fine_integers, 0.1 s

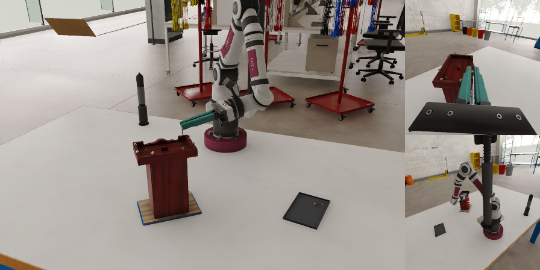R 392 19 239, 63 -74 -21, -77 -64 -3, 6. Camera 1274 463 649, -83 -37 -41, -40 92 -2
39247,1884,23874,19055,-9137,15559,600

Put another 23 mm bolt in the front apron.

39247,1884,23374,19054,-9130,15552,0
